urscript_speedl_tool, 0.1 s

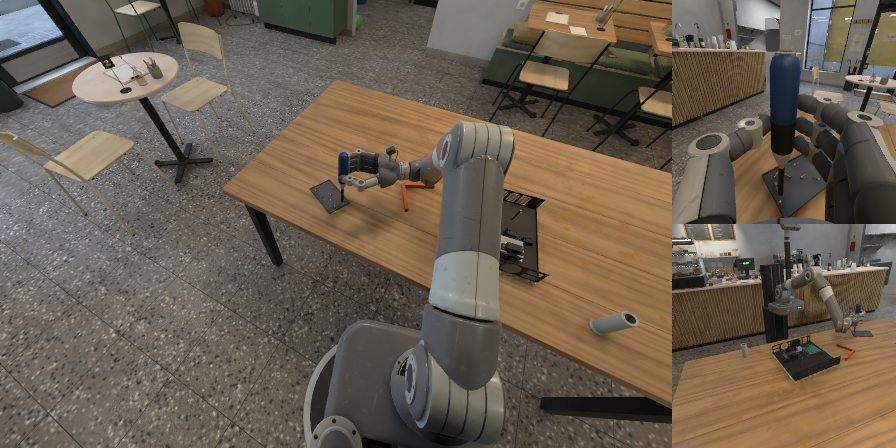R 32 614 619, -100 3 -1, -1 2 100, 26, tips 0 -26 176, 30 22 177, 0 23 177, -30 23 178. Base. Head 12 56. Camera 787, 0 83 56, 100 0 0

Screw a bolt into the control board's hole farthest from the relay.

speedl(in_tool([-0.048, -0.004, -0.020, 0.00, 0.00, 0.00]), a=5)
rq_move(236)
set_thumb([0.000, 0.000, 0.000])
set_index([0.000, 0.000, 0.000])
set_middle([0.000, 0.000, 0.000])
set_ring([0.000, 0.000, 0.000])
set_base([0.000, 0.000, 0.00])
set_head([0.00, 0.00])
